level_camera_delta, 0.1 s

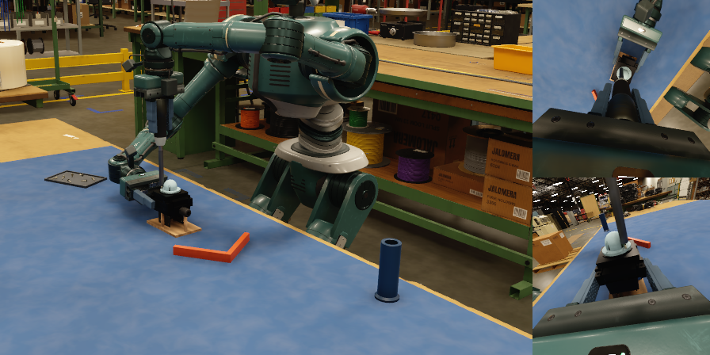R -232 559 1602, 66 14 -74, -75 0 -66, 72. L -237 372 1583, 0 100 0, 66 0 75, 34. Base. Camera 1377, 1 30 96, 100 -2 0

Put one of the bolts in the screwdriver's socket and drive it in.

R500500500500500500490 L500505500500500500466 B500500500
